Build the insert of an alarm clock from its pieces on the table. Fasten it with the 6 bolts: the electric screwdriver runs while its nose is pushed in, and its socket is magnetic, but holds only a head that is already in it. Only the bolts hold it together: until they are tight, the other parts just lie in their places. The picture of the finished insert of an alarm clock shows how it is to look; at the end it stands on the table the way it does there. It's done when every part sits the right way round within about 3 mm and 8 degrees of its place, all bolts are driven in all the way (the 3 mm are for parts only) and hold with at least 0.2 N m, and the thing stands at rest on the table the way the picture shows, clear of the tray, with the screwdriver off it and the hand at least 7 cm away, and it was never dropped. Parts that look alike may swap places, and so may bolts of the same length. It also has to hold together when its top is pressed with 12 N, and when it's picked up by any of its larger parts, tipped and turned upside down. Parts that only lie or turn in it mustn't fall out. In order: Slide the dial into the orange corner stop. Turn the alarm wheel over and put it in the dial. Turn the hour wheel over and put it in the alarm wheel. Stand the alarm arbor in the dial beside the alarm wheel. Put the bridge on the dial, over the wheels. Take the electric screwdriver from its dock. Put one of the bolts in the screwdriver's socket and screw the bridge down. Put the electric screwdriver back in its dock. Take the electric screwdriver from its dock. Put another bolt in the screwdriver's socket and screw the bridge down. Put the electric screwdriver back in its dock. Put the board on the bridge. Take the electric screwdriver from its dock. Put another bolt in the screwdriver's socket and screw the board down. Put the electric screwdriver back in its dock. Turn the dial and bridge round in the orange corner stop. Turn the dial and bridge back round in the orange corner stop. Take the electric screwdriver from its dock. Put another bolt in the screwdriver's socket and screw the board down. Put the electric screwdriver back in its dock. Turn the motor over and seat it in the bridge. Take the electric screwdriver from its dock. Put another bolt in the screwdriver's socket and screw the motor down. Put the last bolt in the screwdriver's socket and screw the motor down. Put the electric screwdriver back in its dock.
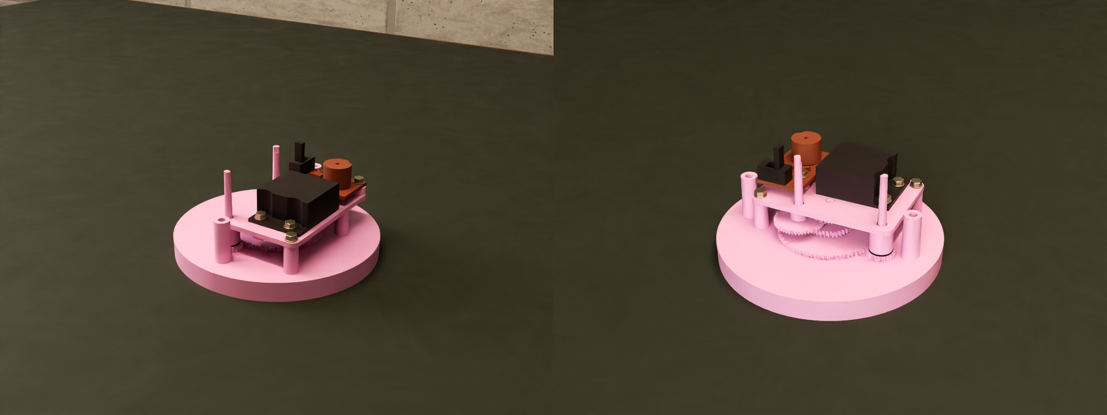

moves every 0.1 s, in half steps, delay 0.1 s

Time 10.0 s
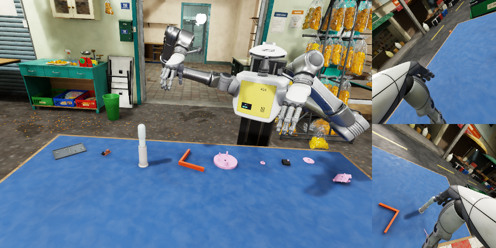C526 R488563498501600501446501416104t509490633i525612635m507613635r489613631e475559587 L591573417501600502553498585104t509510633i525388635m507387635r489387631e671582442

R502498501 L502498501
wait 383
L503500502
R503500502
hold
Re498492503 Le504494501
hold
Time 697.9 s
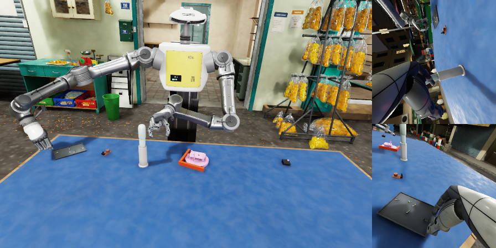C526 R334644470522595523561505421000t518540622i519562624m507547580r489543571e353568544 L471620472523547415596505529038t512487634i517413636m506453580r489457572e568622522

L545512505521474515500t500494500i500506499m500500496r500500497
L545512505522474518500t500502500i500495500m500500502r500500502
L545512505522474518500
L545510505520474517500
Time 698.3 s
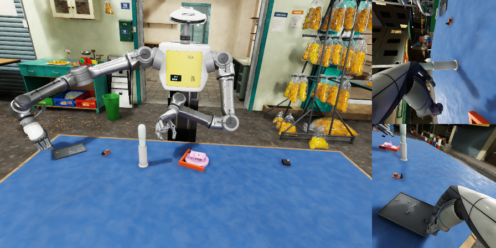C526 R334644470522595523561505421000t518540622i519562624m507547580r489543571e353568544 L481623473531564430587510548030t513482634i517419635m506453577r489457569e569626529

L547510506520472517500e498516528
L547512506522472518500m500500501
L545514502522474518500
L545512502522474518500
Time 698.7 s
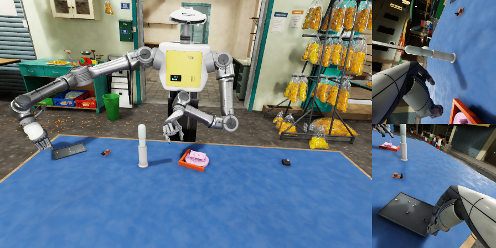C526 R334644470522595523561505421000t518540622i519562624m507547580r489543571e353568544 L492627474534579448574512566036t513485634i517413635m506453580r489457571e569630537

L545512502523474516500
L547514503521474515500
L547514503520474517500
L545514502520476517500e501508520
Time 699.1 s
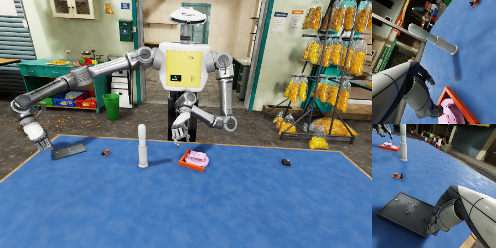C526 R334644470522595523561505421000t518540622i519562624m507547580r489543571e353568544 L501631475530590469559508581037t513486634i517413635m506453580r489457571e569633544

L539512503518478513500e509500504
L530510502513482509500
L522504500510488507500
L510500502
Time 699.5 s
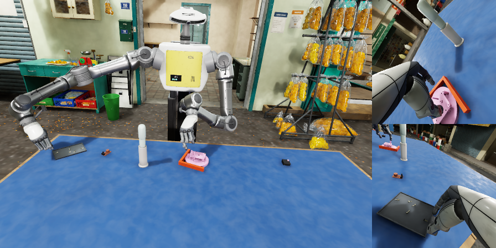C526 R334644470522595523561505421000t518540622i519562624m507547580r489543571e353568544 L510634476524596486544502590037t513486634i517413635m506453580r489457571e570634547

hold
hold
hold
hold
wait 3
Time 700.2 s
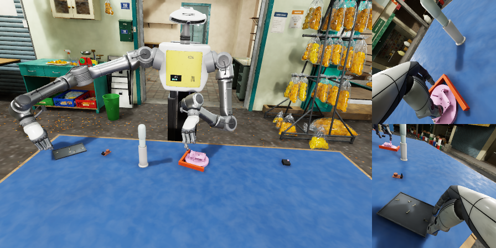C526 R334644470522595523561505421000t518540622i519562624m507547580r489543571e353568544 L511634476523597489542500591037t513486634i517413635m506453580r489457571e570634547

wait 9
L502502501
L502508501
L500518500499500502500
L498528499
L499532502
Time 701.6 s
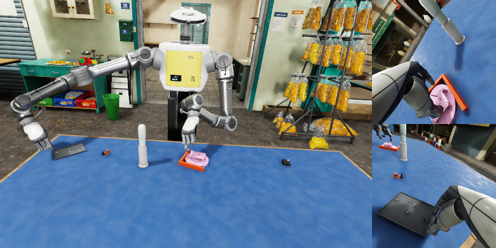C526 R334644470522595523561505421000t518540622i519562624m507547580r489543571e353568544 L510637475523597489542501591037t513486634i517413635m506453580r489457571e571635549

L499530502
L499524502
L502518501
L502510501e510498500
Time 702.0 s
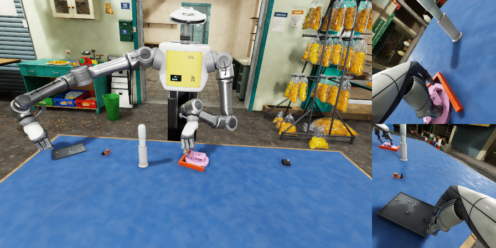C526 R334644470522595523561505421000t518540622i519562624m507547580r489543571e353568544 L510643475523597489542501591037t513486634i517413635m506453580r489457571e572635552

L503506502
hold
hold
L500498503
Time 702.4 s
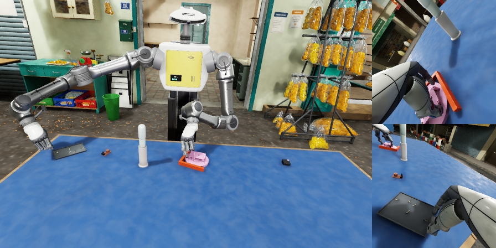C526 R334644470522595523561505421000t518540622i519562624m507547580r489543571e353568544 L510645475523597488542501591037t513486634i517413635m506453580r489457571e573635552

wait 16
L503500502
hold
hold
L500500503
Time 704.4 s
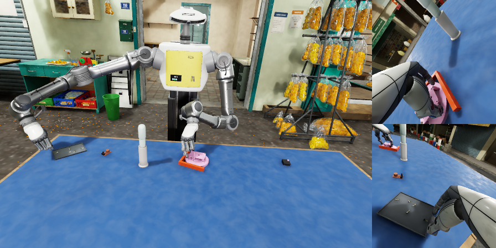C526 R334644470522595523561505421000t518540622i519562624m507547580r489543571e353568544 L510645476523597488542501591037t513486634i517413635m506453580r489457571e573635553

hold
hold
L502498501
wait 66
Li500501500
Lt501497500i500505500
hold
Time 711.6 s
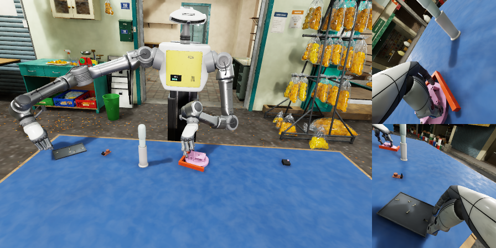C526 R334644470522595523561505421000t518540622i519562624m507547580r489543571e353568544 L510645476523597488542501591036t513486634i517413635m506453580r489457571e573635553

Li500504500
Lt500497500
hold
Lt500499500i500503500
Lt501488499i501514498m500500498r500500498
Lt501477495i502525494m500500496r500500497
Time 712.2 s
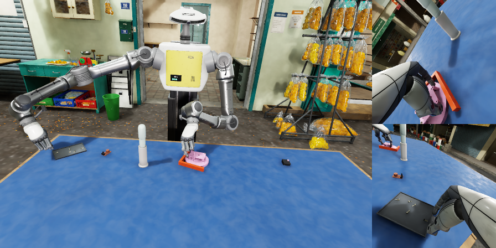C526 R334644470522595523561505421000t518540622i519562624m507547580r489543571e353568544 L510645476523597488542501591030t513482634i517419636m506453580r489457571e573635553

Lt500499500i499499500m500500501r500500501
Li499497500m500500502r500500502
Li499494500
hold
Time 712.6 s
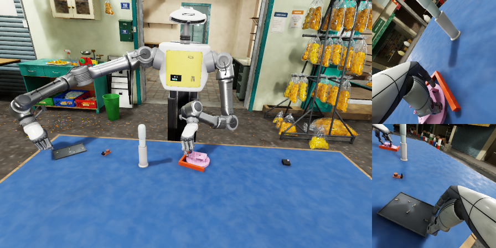C526 R334644470522595523561505421000t518540622i519562624m507547580r489543571e353568544 L510645476523597488542501591027t514479634i516420635m507453580r489457571e573635553

Li500499500
Li500501500
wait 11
Lt500502500i500498500
Lt499505500i500495500
hold
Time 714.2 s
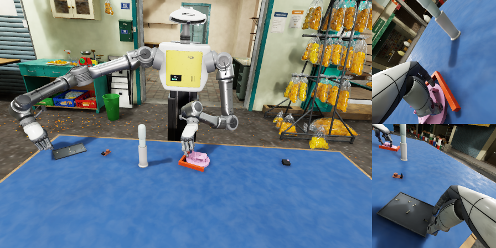C526 R334644470522595523561505421000t518540622i519562624m507547580r489543571e353568544 L510645476523597488542501591030t513481634i516418635m506453580r489457571e573635553

hold
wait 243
L502496501
L502488501
L504480501499500502500
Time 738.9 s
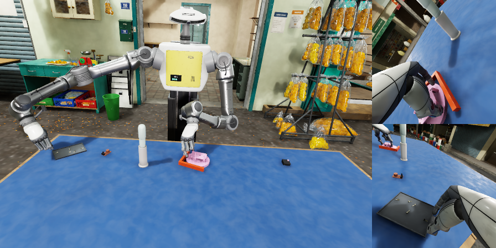C526 R334644470522595523561505421000t518540622i519562624m507547580r489543571e353568544 L510645476523597488542501591036t513485634i516414635m506453580r489457571e573635553

L507474500499498504500
L513470499500492510500
L521472495502488518500
L527478492500484524500
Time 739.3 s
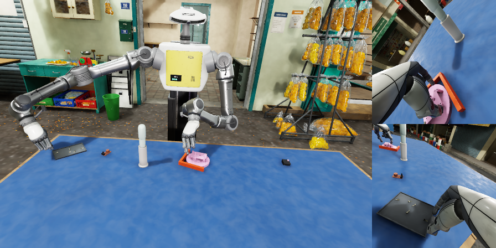C526 R334644470522595523561505421000t518540622i519562624m507547580r489543571e353568544 L511640475519597489540503592036t513485634i516414635m506453580r489457571e573635552

L530482492501482527500
L527486492500484524500
L521488495500488517500
L514494498500492510500
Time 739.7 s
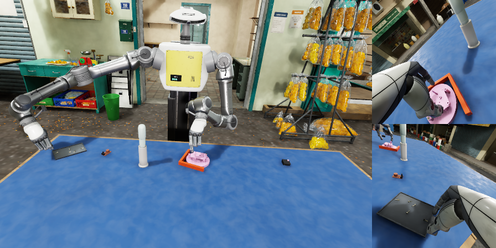C526 R334644470522595523561505421000t518540622i519562624m507547580r489543571e353568544 L516636473502600491528509596036t513485634i516414635m506453580r489457571e574636557

L508496499499496504500
hold
L500498503
hold
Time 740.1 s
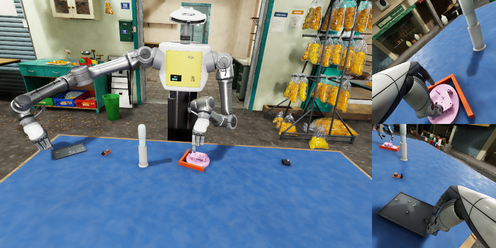C526 R334644470522595523561505421000t518540622i519562624m507547580r489543571e353568544 L518636473497600491524509597036t513485634i516414635m506453580r489457571e574637559

hold
hold
Lt499503500i501495501m500500505
Lt498511501i504486502m499494526
Lt497519500i505480500m499469547
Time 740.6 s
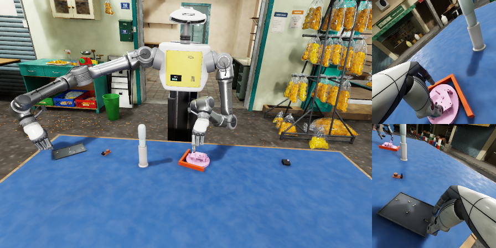C526 R334644470522595523561505421000t518540622i519562624m507547580r489543571e353568544 L518636473497600491524509597039t512487634i517411636m506453584r489457571e574637559

Lt497521499i506483499m500444546
Li506488498m501447527
Lm502463508
Lm501483501
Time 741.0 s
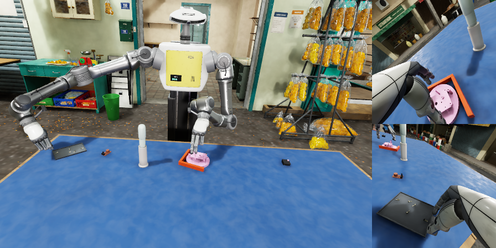C526 R334644470522595523561505421000t518540622i519562624m507547580r489543571e353568544 L518636473497600491524509597099t509509633i524389635m506398635r489457571e574637559

hold
hold
Lt501496501i500505501m500503500
L502498501t501493501i500508501m500507500
Lt502490500i500511500m500510499
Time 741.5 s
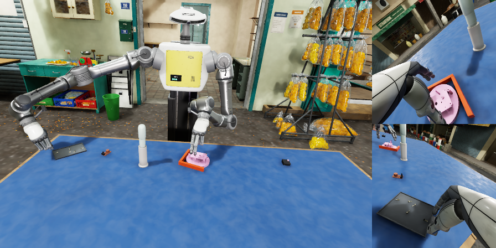C526 R334644470522595523561505421000t518540622i519562624m507547580r489543571e353568544 L518636473497600491524510597101t509507634i525391636m507389636r489457571e574637559

Lt502490500i500510500m500511500
Lt502491500i500510500m500511500
Lt501495500i500504500m500511500
Lt501496500i500504500m500505500
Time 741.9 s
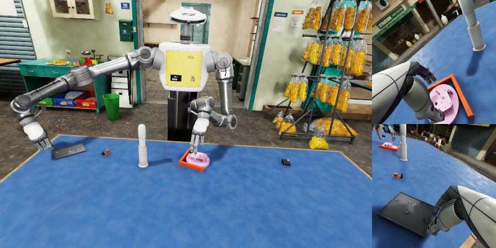C526 R334644470522595523561505421000t518540622i519562624m507547580r489543571e353568544 L518636473497600491524510597075t511495634i525405636m507403635r489457571e573637559

Lt501496500i500503500m500504500
Lt501496500
Lt500492500i500503500m500505500r500500499
Lt501478498i499510499m500512498r500500497
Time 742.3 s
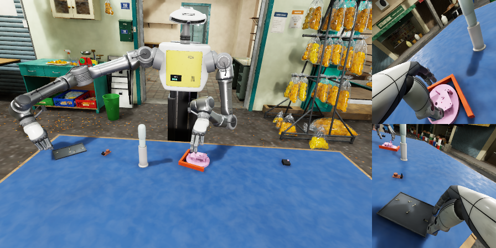C526 R334644470522595523561505421000t518540622i519562624m507547580r489543571e353568544 L518636473497600491524510597066t512491634i525408636m507408635r489457571e573637559

Lt500501500i500500499m500499500r499500500
Lt499506500i500498500r500500501
Lm500493501
hold
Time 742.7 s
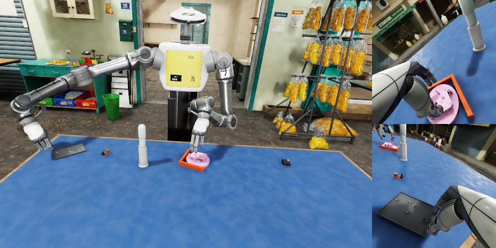C526 R334644470522595523561505421000t518540622i519562624m507547580r489543571e353568544 L518636473497600491524510597062t512487634i525409635m507409635r489457571e573637559

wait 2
L502498504
L502500504
L502508504
L502516504
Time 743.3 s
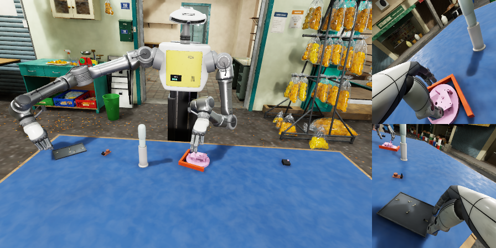C526 R334644470522595523561505421000t518540622i519562624m507547580r489543571e353568544 L518636473497600491524510597065t512489634i525409636m507408635r489457571e574637559

L502524504
L502526504
L502520501
L502514501
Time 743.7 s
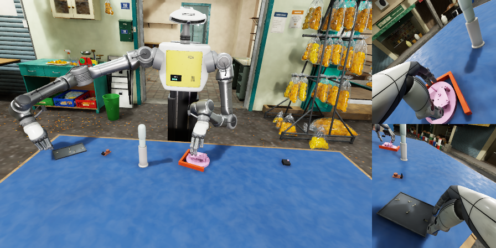C526 R334644470522595523561505421000t518540622i519562624m507547580r489543571e353568544 L518640473497600491524509597065t512489634i525409636m507408635r489457571e574637562

L502508501
hold
hold
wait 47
L502506501502500501500
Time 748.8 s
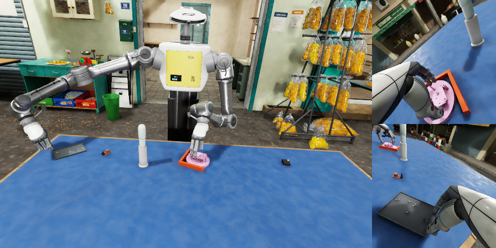C526 R334644470522595523561505421000t518540622i519562624m507547580r489543571e353568544 L518643473497600491524510597065t512489634i525409636m507408635r489457571e575637563

L502514501502502501500
L502516501
L502514501
L502508501
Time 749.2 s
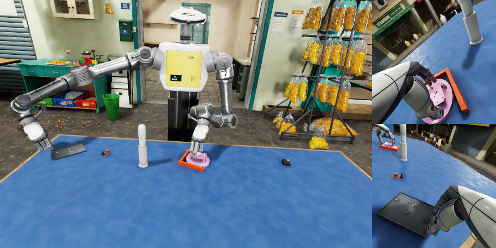C526 R334644470522595523561505421000t518540622i519562624m507547580r489543571e353568544 L518645473497600492525509597065t512489634i525409636m507408635r489457571e575637564

L500504503
hold
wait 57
L503498500
hold
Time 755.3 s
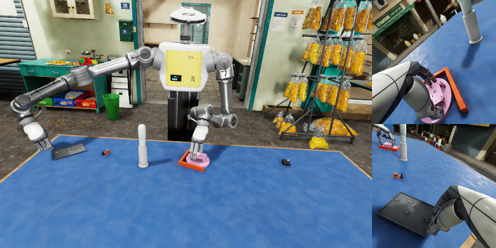C526 R334644470522595523561505421000t518540622i519562624m507547580r489543571e353568544 L517647473497600492525509597065t512489634i525409636m507408635r489457571e575637565

hold
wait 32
L503498500
L503496500t500498500i500502500m500502500
Lt500496500i500501500
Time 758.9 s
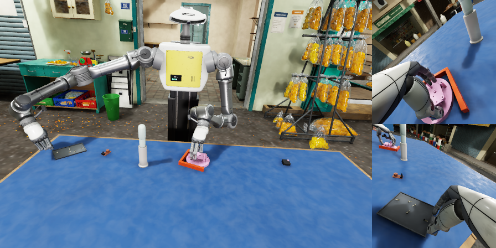C526 R334644470522595523561505421000t518540622i519562624m507547580r489543571e353568544 L518646473497600492525509597065t512489634i525409636m507408635r489457571e575637564

Lt500491500i500504500m500504500r500500497
Lt500490499i500504499m500504499
Lt500494500i500504500r500500497
Lt500494499i500503500m500503499r500500497
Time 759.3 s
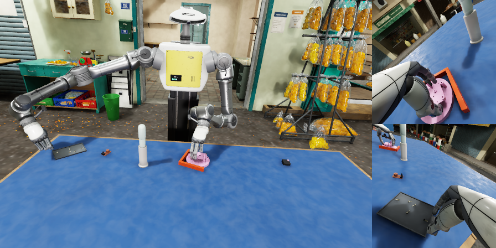C526 R334644470522595523561505421000t518540622i519562624m507547580r489543571e353568544 L518646473497600492525509597054t513483634i525413635m507413635r489457569e575637564

Lt500496499i500501500r500500497
Lt500494499i500501500r500500497
Lt500495499i500501500r500499497
Lt500492499i500504500m500504500r500499497
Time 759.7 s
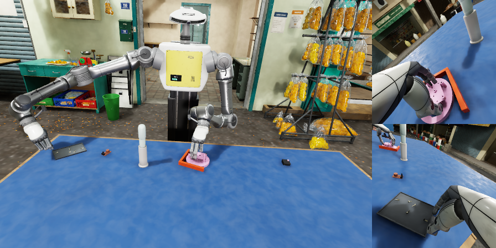C526 R334644470522595523561505421000t518540622i519562624m507547580r489543571e353568544 L518646473497600492525509597052t513482634i525415635m507414634r489457565e575637564

Lt500492500r500499497
Lt500492500
Lt500491500r500499498
Lt500491499
Lt500491499r500498499
Lt500491499
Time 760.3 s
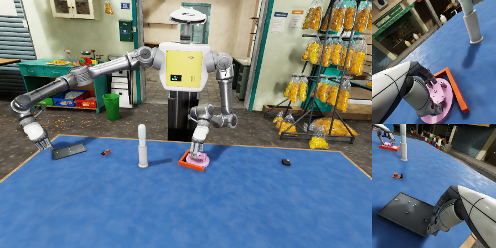C526 R334644470522595523561505421000t518540622i519562624m507547580r489543571e353568544 L518646473497600492525509597050t513482634i525416635m507416635r489454561e575637564

Lt500491499
Lt500491499
Lt500491499
Lt501491499
Lt501491499
Lt501491499
Lt501491499
Lt501491499
Lt501491499
Lt501491499
Lt501491499
Lt501491499
Lt501491499
Lt501491499
Lt501491499
Lt501491499
Lt501491499
Lt501491499
Lt501491499
Lt501491499
Lt501491499
Lt501491499
Lt501491499
Lt501491499
Lt501491499
Lt501491499
Lt501491499
Lt501491499
Lt501491499
Lt501491499
Lt501491499
Lt501491499
Lt501491499
Lt501491499
Lt501491499
Lt501491499
Lt501491499
Lt501491499
Lt501491499
Lt501491499
Lt501491499
Lt501491499
Lt501491499
Lt501491499
Lt501491499
Lt501491499
Lt501491499
Lt501491499
Lt501491499
Lt501491499
Lt501491499
Lt501491499
Lt501491499
Lt501491499
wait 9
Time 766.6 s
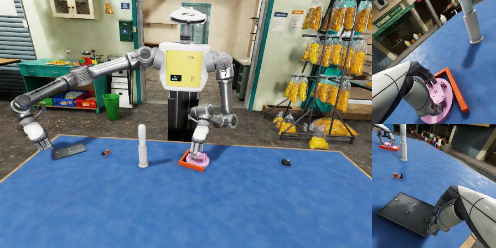C526 R334644470522595523561505421000t518540622i519562624m507547580r489543571e353568544 L518646473497600492525509597052t513483634i525415635m507415635r489453560e575637564

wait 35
Lm500504500
hold
Lm500504499
hold
hold
Lm500503499
hold
hold
hold
hold
hold
hold
hold
hold
hold
hold
Lt501492499
Lt501497500i500501500m500501500
Lt500501500i500499500m500499500
hold
Lt500501500i500499500m500499500
Li500499500m500499500
Lt500502500i500497500m500497500
Lt500503500m500498500
Lt500502500m500499500
Lt500502500r500502504
Lr500501506
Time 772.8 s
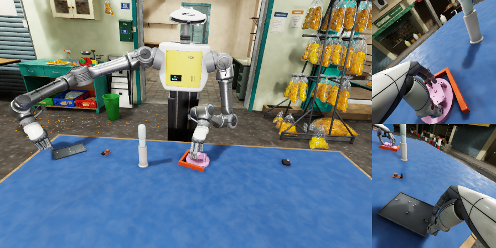C526 R334644470522595523561505421000t518540622i519562624m507547580r489543571e353568544 L518646473497600492525509597058t513486634i525412635m507413635r489453560e575637564

Lm500499501r500501506
Lr500501506
L502500501500498500500t500499500r500502505
L499500502
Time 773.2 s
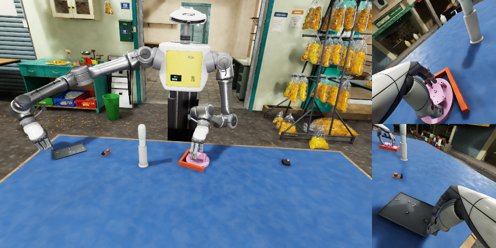C526 R334644470522595523561505421000t518540622i519562624m507547580r489543571e353568544 L518646473497600492524509597059t512487634i525412635m507412635r489456568e575637564

L499498502497498500500
L500498503496496502500r500500501
L500498503
hold
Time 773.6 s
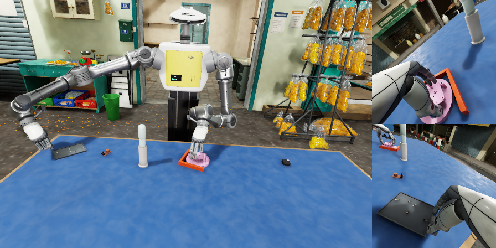C526 R334644470522595523561505421000t518540622i519562624m507547580r489543571e353568544 L517646473496599490522510597058t513486634i525412635m507412636r489457571e574638565

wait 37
L503500502
hold
hold
hold
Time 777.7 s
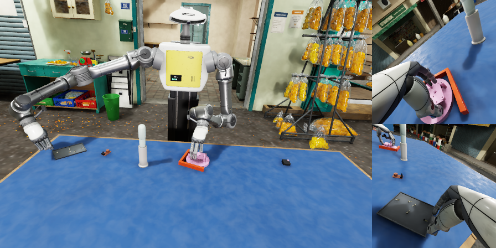C526 R334644470522595523561505421000t518540622i519562624m507547580r489543571e353568544 L517646473496599490522510597058t513486634i525412635m507412636r489457571e574638566

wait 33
Li500501500m500501500
Lt501496500i500504500m500505500
Lt501495500i500505500m500505500
Li500505500m500505500
Lt500501500i500505500m500501500
Lt500498500i500501500m500502500
